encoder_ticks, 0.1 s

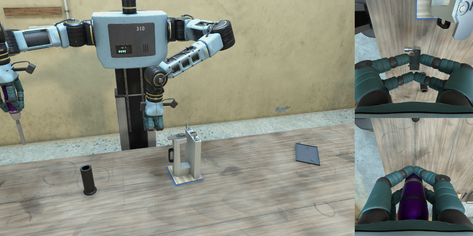R joints 83 66 -66 88 87 -107 21, 491 -398 361, 1 2 -100, 100 0 1, 0, tips 20 -7 130, 19 5 131, -19 9 129, -19 -9 129. L joints 96 23 -114 102 93 -62 -99, 426 28 182, 0 -11 -99, 100 9 -1, 11, tips 19 14 108, 19 -13 109, -19 -6 107, -19 6 107. Torso joints 771. Base. Camera 1328 -72 709, -87 19 -46, 22 98 0
2988,2803,1303,3055,3037,832,2289,0,20,-7,130,19,5,131,-19,9,129,-19,-9,129,3141,2315,754,3204,3108,1340,923,11,19,14,108,19,-13,109,-19,-6,107,-19,6,107,771,0,0,2048

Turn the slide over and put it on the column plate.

2991,2801,1303,3052,3037,826,2289,0,19,1,126,19,-10,123,-19,-2,124,-19,3,124,3164,2384,760,3205,3140,1321,850,0,19,11,105,19,-7,105,-19,-2,104,-19,2,104,770,0,0,2048
